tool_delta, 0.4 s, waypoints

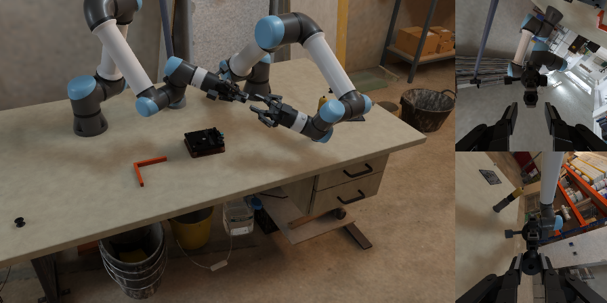R 57 690 1309, 92 34 -18, 20 -82 -54, 26. L 120 711 1293, -92 -35 19, -34 46 -82, 44. Camera 1715, 1 59 81, 100 -1 0

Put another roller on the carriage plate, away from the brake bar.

R500500500500500500474 L505500540
